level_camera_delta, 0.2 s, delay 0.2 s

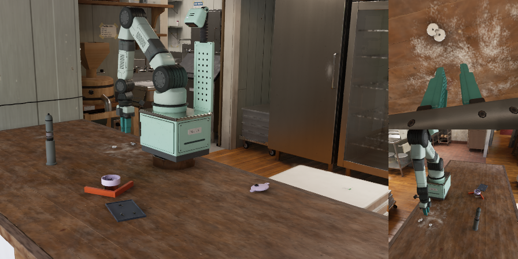R -336 504 2132, 0 100 0, 65 0 -76, 24. Camera 597, 0 23 97, 100 -1 0

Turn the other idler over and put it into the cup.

R518535543501519500500
